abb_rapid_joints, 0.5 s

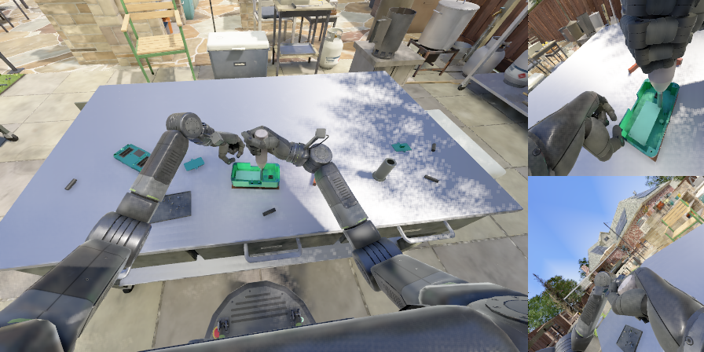R joints 26 14 -19 89 113 -54 5, 479 3 218, -35 93 9, 92 33 20, 0, tips 36 64 102, 20 35 75, 5 32 74, -8 28 71, -20 27 68. L joints 49 11 -32 73 54 -76 -12, 565 29 65, -18 -17 -97, -71 71 1, 1, tips 18 -35 106, 18 -60 108, 6 -44 72, -10 -41 65, -21 -39 58. Torso joints 269. Base. Head -7 50. Camera 98 -9 590, 59 -8 -80, -12 -99 1
T_ROB_R: MoveAbsJ [26.3,14.2,-18.6,88.7,112.6,-54.0,5.5], vmax, fine, tool0;
T_ROB_R: g_MoveTo 0.0;
T_ROB_R: Set_thumb [36.4,64.4,102.1];
T_ROB_R: Set_index [19.6,34.9,74.6];
T_ROB_R: Set_middle [5.2,32.4,73.7];
T_ROB_R: Set_ring [-8.5,27.6,70.7];
T_ROB_R: Set_little [-20.4,27.3,68.1];
T_ROB_L: MoveAbsJ [49.5,11.1,-32.4,72.6,54.4,-75.5,-11.6], vmax, fine, tool0;
T_ROB_L: g_MoveTo 1.5;
T_ROB_L: Set_thumb [17.5,-35.3,106.2];
T_ROB_L: Set_index [18.2,-59.6,107.6];
T_ROB_L: Set_middle [6.0,-43.9,72.4];
T_ROB_L: Set_ring [-9.9,-40.5,64.7];
T_ROB_L: Set_little [-21.0,-39.5,58.1];
Set_torso [269.3];
Set_base [0.0,0.0,0.0];
Set_head [-7.1,50.0];

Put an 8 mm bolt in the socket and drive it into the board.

T_ROB_R: MoveAbsJ [25.9,13.5,-18.2,87.3,113.4,-54.7,3.7], vmax, fine, tool0;
T_ROB_R: Set_thumb [34.1,74.1,96.3];
T_ROB_R: Set_index [20.5,42.1,52.2];
T_ROB_R: Set_middle [5.2,44.4,52.7];
T_ROB_R: Set_ring [-10.5,39.6,49.8];
T_ROB_R: Set_little [-22.0,40.4,46.8];
T_ROB_L: MoveAbsJ [49.5,11.1,-32.4,72.4,54.4,-75.5,-11.7], vmax, fine, tool0;
T_ROB_L: g_MoveTo 1.6;
T_ROB_L: Set_thumb [17.5,-34.7,106.6];
T_ROB_L: Set_index [18.2,-58.9,107.6];
T_ROB_L: Set_middle [5.8,-43.8,72.9];
T_ROB_L: Set_ring [-9.9,-40.6,64.7];
T_ROB_L: Set_little [-20.6,-39.5,58.5];
Set_base [0.1,-0.1,0.0];
